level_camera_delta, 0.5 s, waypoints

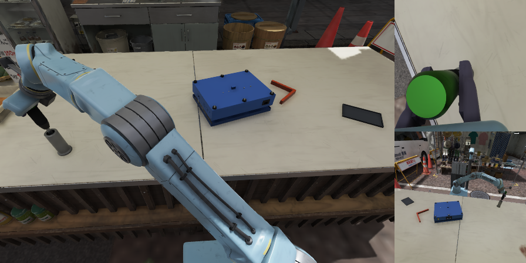R -489 348 447, -66 73 14, 20 -1 98, 30. Base. Camera 546, 0 72 70, 100 0 0

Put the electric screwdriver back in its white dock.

R502514498500500501470 B500500500
